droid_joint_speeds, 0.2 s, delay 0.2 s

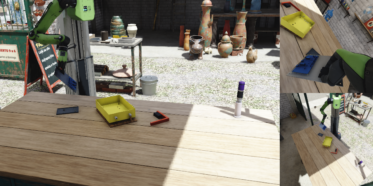R joints -29 37 128 -83 51, 293 -353 1004, -19 -13 -97, 84 -53 -10, 14, tips 15 27 123, 15 67 126, 7 45 63, -10 43 56. Torso joints 927. Base. Camera 2151 -1256 1590, -70 61 -37, 67 74 -3

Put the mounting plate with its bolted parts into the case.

[0.26, -0.26, -0.05, -0.07, -0.48, 1.00, 0.000, 0.000, 0.000, 0.000, 0.000, 0.000, 0.000, 0.000, 0.000, 0.000, 0.000, 0.000, 0.000, 0.000, 0.000, 0.43]
